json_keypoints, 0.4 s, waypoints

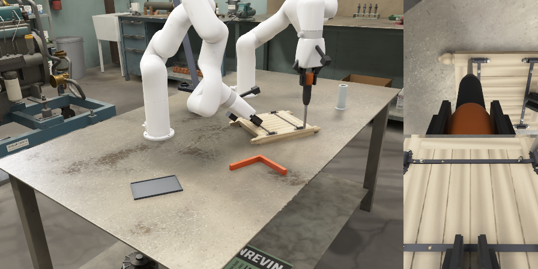R 374 -96 58, 38 65 -66, 86 -51 0, 14. L 544 -7 229, 1 -2 -100, -52 -86 1, 37. Camera 1088 -1303 596, -58 71 -39, 78 62 -3
{"right": {"points": [327.9, -174.0, 137.1, 359.5, -87.5, 58.2, 388.7, -104.9, 58.1]}, "left": {"points": [541.8, -4.6, 349.2, 528.8, -30.9, 229.4, 558.3, 17.9, 229.1]}}

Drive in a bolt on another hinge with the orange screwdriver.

{"right": {"points": [327.7, -173.8, 133.2, 358.7, -88.0, 53.4, 388.1, -105.6, 53.2]}, "left": {"points": [541.7, -3.4, 344.1, 538.5, -14.8, 224.3, 548.8, 2.3, 224.0]}}
